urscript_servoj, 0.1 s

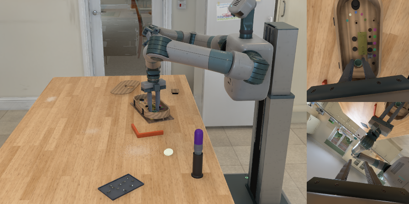R joints 66 73 -53 113 -13 54 80, 499 -214 1151, 0 100 0, -87 0 -50, 49. L joints 106 2 -117 101 -78 61 28, 508 -79 795, 0 0 -100, -90 -43 1, 32. Torso joints 591. Base. Camera 562 1777 1562, -3 -93 -36, -100 3 -1
servoj([1.1604, 1.2704, -0.9268, 1.9651, -0.2258, 0.9470, 1.3914]) # right
rq_move(157) # right
servoj([1.8484, 0.0339, -2.0425, 1.7689, -1.3585, 1.0702, 0.4940]) # left
rq_move(191) # left
set_torso([0.591])
set_base([0.000, 0.000, 0.0000])

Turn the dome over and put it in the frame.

servoj([1.8491, 0.0339, -2.0425, 1.7688, -1.3592, 1.0704, 0.4950]) # left
rq_move(196) # left
